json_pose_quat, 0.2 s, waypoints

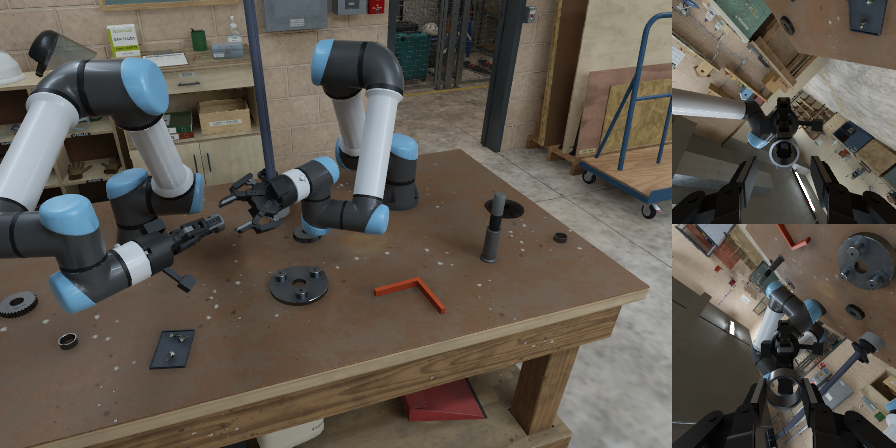R 535 -224 301, -50 87 -1, -61 -36 -71, 37. L 497 -164 300, 50 -87 0, 61 36 -70, 56. Camera 1419 -227 825, -81 25 -52, 30 95 -1
{"right": {"position": [0.535, -0.224, 0.301], "rotation": [0.559, -0.704, 0.093, 0.428], "gripper": 0.037}, "left": {"position": [0.497, -0.164, 0.300], "rotation": [0.431, 0.094, 0.702, -0.559], "gripper": 0.056}}

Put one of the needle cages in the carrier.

{"right": {"position": [0.535, -0.223, 0.301], "rotation": [0.562, -0.701, 0.093, 0.429], "gripper": 0.028}, "left": {"position": [0.498, -0.164, 0.299], "rotation": [0.430, 0.092, 0.702, -0.561]}}
